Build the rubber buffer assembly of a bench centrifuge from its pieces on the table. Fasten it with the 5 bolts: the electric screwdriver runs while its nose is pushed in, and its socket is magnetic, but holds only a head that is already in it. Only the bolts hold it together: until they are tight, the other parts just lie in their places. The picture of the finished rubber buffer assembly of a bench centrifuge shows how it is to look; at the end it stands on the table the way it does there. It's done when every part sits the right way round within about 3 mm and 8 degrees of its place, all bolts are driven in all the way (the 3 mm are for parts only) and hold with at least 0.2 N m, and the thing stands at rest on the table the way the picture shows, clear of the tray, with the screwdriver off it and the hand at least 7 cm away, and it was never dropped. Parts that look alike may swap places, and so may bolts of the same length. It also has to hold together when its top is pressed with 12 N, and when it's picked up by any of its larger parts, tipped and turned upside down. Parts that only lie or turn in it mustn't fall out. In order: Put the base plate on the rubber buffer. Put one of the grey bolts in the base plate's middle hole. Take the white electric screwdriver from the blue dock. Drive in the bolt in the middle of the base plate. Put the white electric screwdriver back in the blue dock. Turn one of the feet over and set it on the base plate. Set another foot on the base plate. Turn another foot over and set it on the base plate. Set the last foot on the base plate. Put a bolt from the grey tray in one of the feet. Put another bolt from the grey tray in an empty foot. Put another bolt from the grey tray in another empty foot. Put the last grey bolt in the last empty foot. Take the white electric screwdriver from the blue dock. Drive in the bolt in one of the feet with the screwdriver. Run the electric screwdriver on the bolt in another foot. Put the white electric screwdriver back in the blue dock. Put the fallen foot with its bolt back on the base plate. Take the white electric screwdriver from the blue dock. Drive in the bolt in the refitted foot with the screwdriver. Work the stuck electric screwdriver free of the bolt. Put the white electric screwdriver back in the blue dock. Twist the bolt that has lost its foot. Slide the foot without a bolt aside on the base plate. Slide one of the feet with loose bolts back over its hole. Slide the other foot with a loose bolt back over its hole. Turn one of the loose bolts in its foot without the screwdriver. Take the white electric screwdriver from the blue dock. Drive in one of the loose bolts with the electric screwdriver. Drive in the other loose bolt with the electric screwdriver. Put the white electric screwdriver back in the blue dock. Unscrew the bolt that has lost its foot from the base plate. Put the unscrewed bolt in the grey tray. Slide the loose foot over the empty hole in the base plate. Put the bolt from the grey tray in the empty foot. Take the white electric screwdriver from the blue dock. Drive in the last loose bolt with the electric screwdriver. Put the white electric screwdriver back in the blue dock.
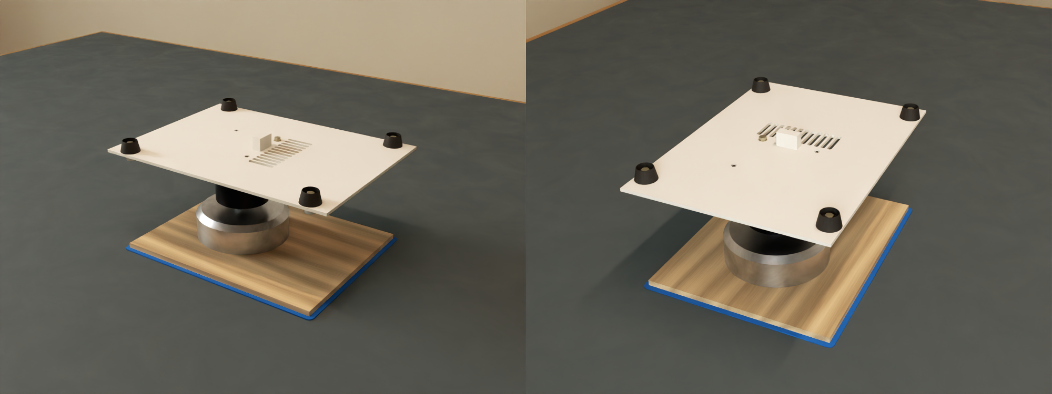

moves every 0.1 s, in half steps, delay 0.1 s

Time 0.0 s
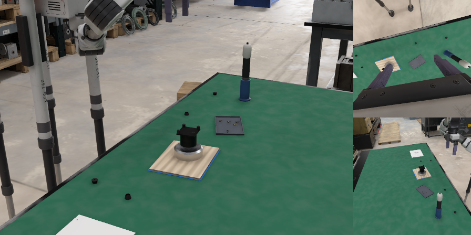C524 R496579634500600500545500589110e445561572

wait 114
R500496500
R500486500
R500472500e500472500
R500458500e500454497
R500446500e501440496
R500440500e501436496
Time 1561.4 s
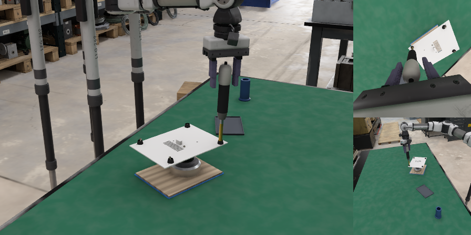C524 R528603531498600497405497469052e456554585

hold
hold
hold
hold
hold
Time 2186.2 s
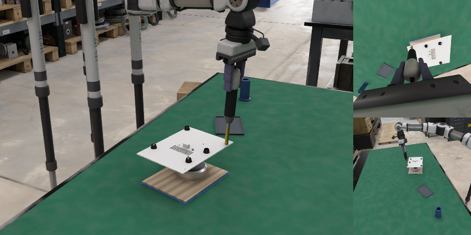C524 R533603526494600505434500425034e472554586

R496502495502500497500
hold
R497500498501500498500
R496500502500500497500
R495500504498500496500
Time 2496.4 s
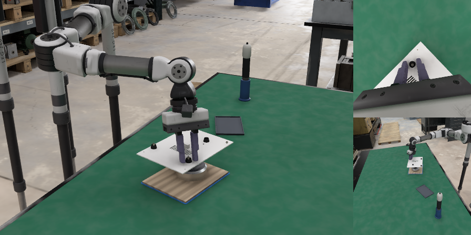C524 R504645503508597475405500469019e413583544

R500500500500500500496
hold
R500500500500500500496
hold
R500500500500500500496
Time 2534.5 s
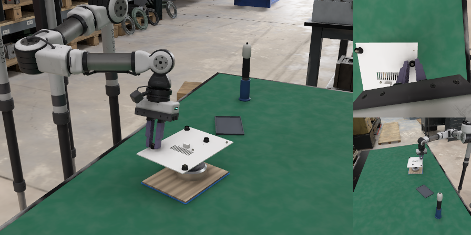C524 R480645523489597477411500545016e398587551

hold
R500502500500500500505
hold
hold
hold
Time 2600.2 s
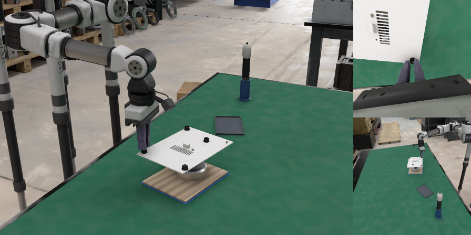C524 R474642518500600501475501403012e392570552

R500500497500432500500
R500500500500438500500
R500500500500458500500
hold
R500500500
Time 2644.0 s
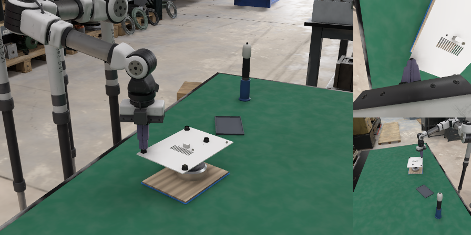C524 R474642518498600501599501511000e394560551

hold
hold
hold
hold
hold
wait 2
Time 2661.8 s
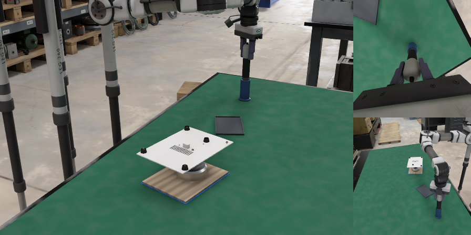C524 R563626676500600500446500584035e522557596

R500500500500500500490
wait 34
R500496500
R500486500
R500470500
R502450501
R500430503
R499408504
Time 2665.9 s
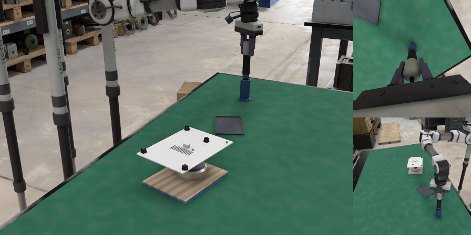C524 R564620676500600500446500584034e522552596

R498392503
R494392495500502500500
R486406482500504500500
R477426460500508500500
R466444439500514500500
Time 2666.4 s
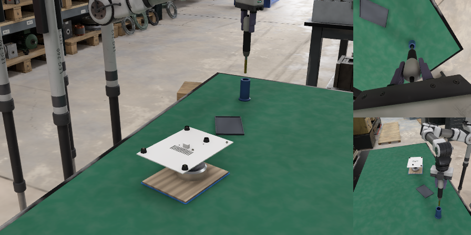C524 R562596674500600500447500585034e518541593

R456466419500520500500
R449480409500524500500
R446490399500528500500
R443494397499530502500
R442498394499530502500e415490413
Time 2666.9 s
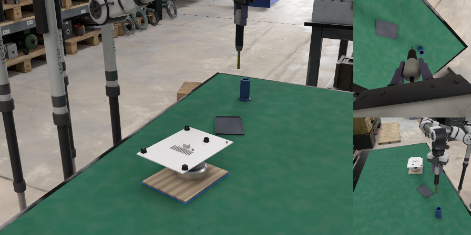C524 R550589653501600500465500593034e502537573

R441500395500530500500
R444502395502530501500
R443502397502530501500
R444500395499530502500
R443496397499530502500e388500446
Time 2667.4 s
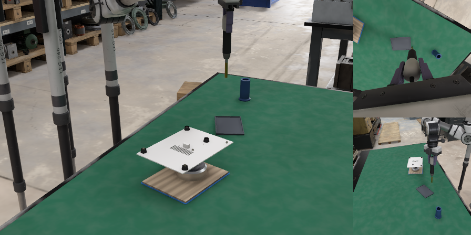C524 R536590627501600500489500599034e478537554

R442496398499532502500
R440496400500532500500
R443498399500530500500
R446496399500530500500
R446496396499530502500e385512486
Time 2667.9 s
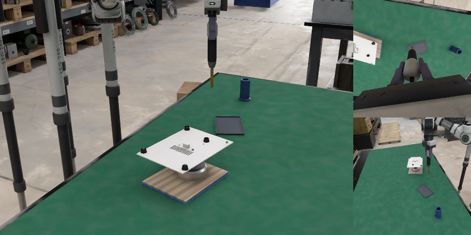C524 R522589601501600500516500599034e449540544

R442496394499530502500
R441496393500530500500
R440494394500530500500e394516505
R437496397500530500500
R435496401500530500500
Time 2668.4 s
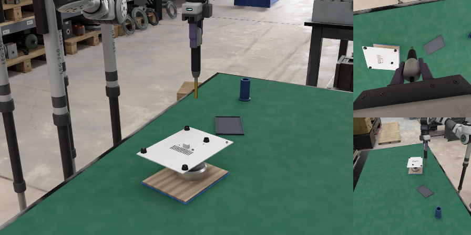C524 R508588575500600500541500591034e421544544

R436498402499530502500
R441500403499530502500e426510522
R446502402500530500500
R449502399500530500500
R446502399500530500500e448482529
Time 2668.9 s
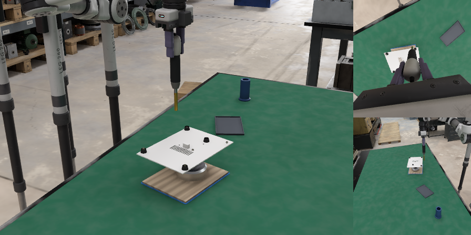C524 R493589550500600500563500577034e403549549

R443500399499530502500e453468532
R440500400499528502500
R446500406500526500500
R456502416498522499500
R467502435498516499500
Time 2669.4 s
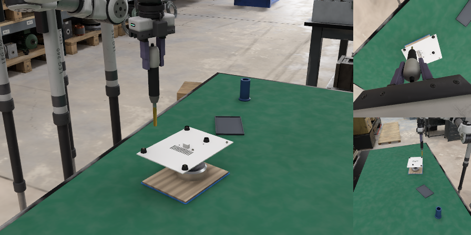C524 R479590525500600501580500560034e394546554

R477500455499510502500
R486498472500506500500
hold
R498498496
hold
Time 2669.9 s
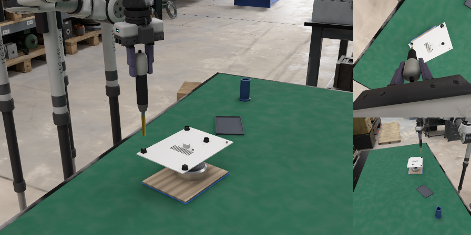C524 R475590516500600500584500554034e394547554

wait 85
R499506502e499496502
R498520503
R496534505
R494542505
R494536505
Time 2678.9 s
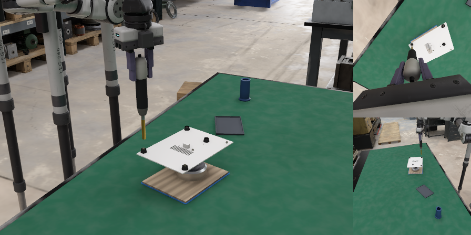C524 R474595517500600500584500554034e392549554

R496522502
R500508500
hold
hold
hold
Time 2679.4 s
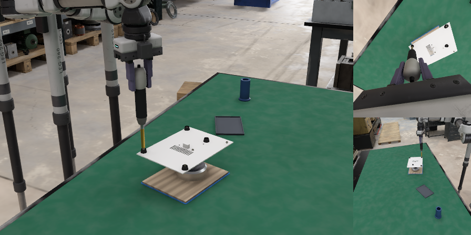C524 R474600517500600500584500554034e391551554

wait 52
R500500500
hold
hold
R502500501
hold
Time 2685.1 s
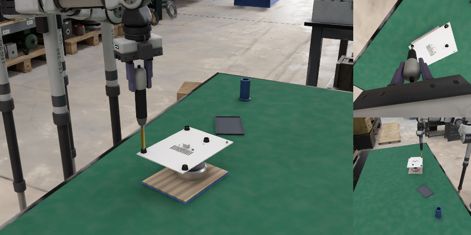C524 R474600517500600500584500554034e391551554

R502500501
R500500500
R499500502
hold
hold
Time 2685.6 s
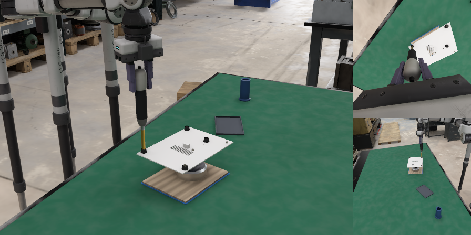C524 R474601518500600500584500554034e391551554

hold
hold
hold
hold
hold
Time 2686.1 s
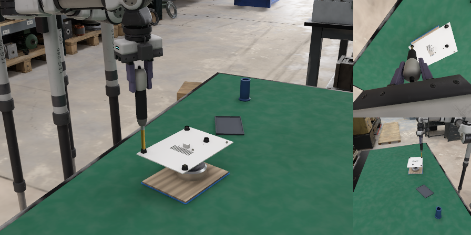C524 R474601518500600500584500554034e391551554

hold
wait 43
R502498501
hold
R502498504
R500498503
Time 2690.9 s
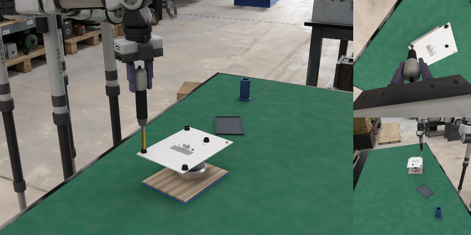C524 R474601518500600500584500554034e391551554

hold
hold
R501500498
hold
hold
R500498500
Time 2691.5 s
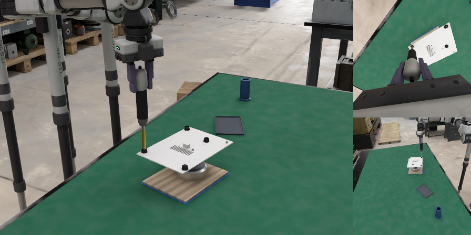C524 R474601518500600500584500554034e392551554

hold
hold
hold
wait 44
R497498500
hold
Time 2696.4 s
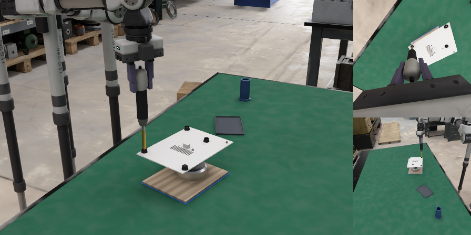C524 R474601518500600500584500554034e392551554

R496500502
hold
hold
R500498500
hold
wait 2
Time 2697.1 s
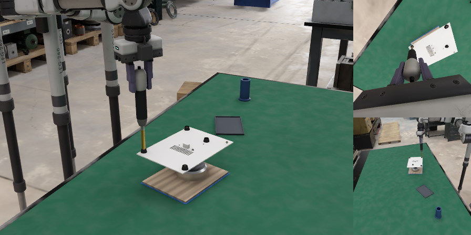C524 R474601518500600500584500554034e391552554

hold
hold
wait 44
R500500500
R502502501
hold
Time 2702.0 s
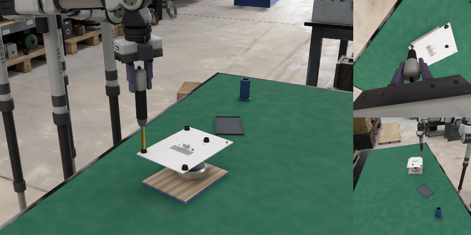C524 R474601518500600500584500554034e391552554

R503504500
hold
R500506500
R499506502500500500500
hold
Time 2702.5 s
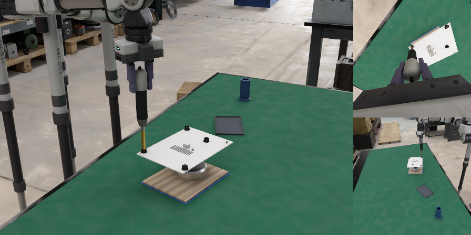C524 R474601518500600500584500554034e391552554

R500506500
hold
R500506500
hold
hold
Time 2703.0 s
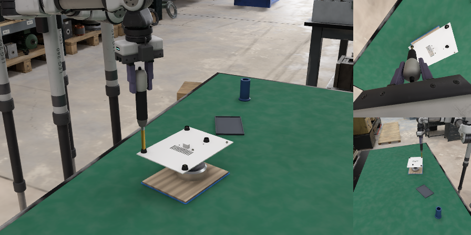C524 R474602518500600500584500554034e391552554

R500506500
hold
hold
R500506500
R499506502
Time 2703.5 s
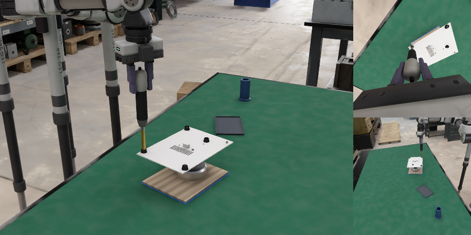C524 R474602518500600499584500554034e391552554

hold
R497506500
R497506498
R498506496
hold
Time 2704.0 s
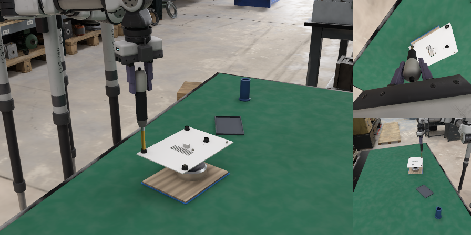C524 R474602518500600500584500554034e391552554

hold
hold
hold
R500506500
hold
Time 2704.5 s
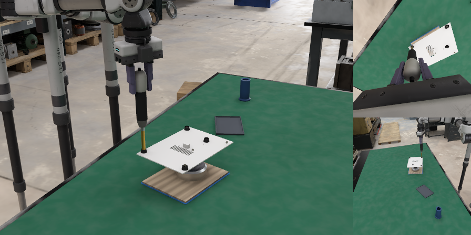C524 R474602518500600500584500554034e391552554

hold
R500506500
hold
hold
R498506499
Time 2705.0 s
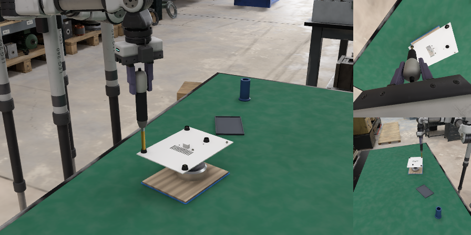C524 R474602518500600500584500554034e391552554

hold
R498506499
hold
R500508500
hold
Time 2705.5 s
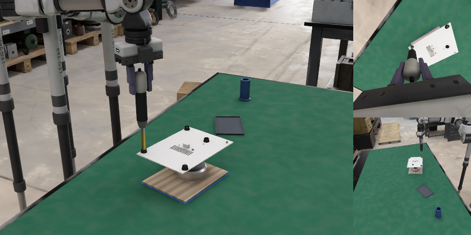C524 R474602518500600500584500554034e391552554

R499508502
hold
hold
hold
hold
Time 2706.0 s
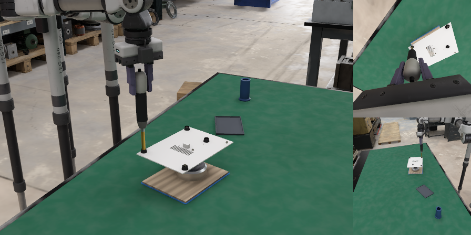C524 R474603518500600500584500554034e391552554

hold
R500508500
hold
hold
R500508500
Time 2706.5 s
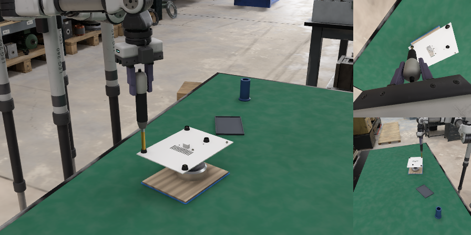C524 R474603518500600499584500554034e391552554

hold
hold
hold
hold
hold
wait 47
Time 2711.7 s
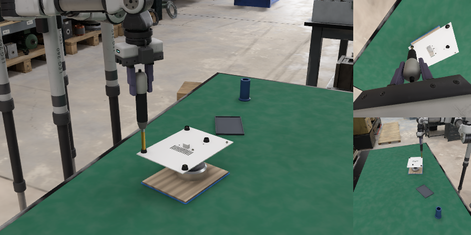C524 R474603518500600500584500554034e391552554

hold
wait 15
R497504500
R497500500
R498498499
R498498499
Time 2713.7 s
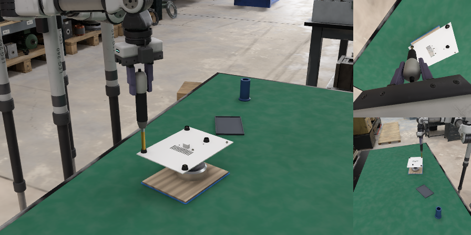C524 R474602518500600500584500554034e391552554

R500498500
R499498502
R499496502
R497492500
R500490500
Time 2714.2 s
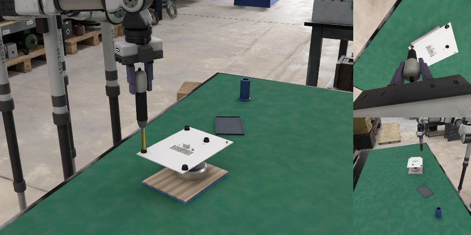C524 R474602518500600500584500554034e391552554

R499488502
R500490500
R500492500
R500490500
R500488500
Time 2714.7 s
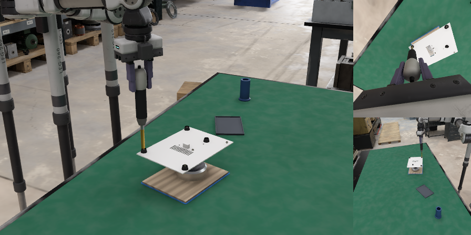C524 R474600518500600500584500554034e391551554

R498488499
hold
hold
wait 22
R502496501
R502494501
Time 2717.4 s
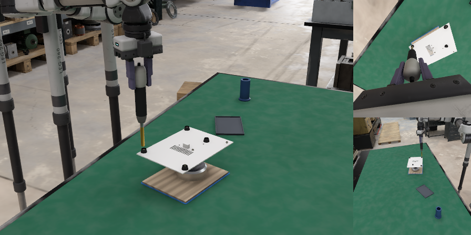C524 R474599518500600500584500554034e392550554

R501492498
R506486495
R515478486
R531472476
R545470464
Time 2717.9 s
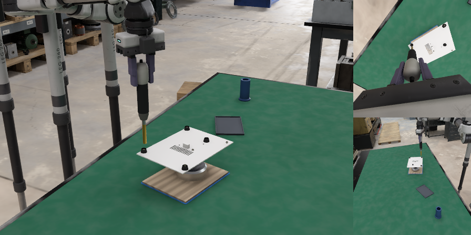C524 R477595516500600500584500554034e395549552

R563470450
R575472441
R581480436
R575490437
R565496441
